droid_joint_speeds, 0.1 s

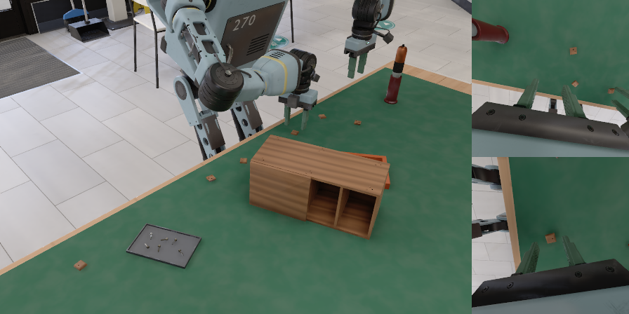R joints 83 23 -93 115 60 -89 -13, 340 -46 38, 0 0 -100, 96 28 0, 46. L joints 96 52 -85 128 78 -90 75, 378 209 148, 0 0 -100, 0 -100 0, 46. Torso joints 445. Base. Camera 1074 -1008 752, -59 56 -58, 69 72 -1

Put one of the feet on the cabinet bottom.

[0.00, 0.00, 0.00, 0.00, 0.00, 0.00, 0.00, 0.58, 0.00, 0.00, 0.00, 0.00, 0.00, 0.00, 0.00, 0.58, 0.000, 0.000, 0.000, 0.00]
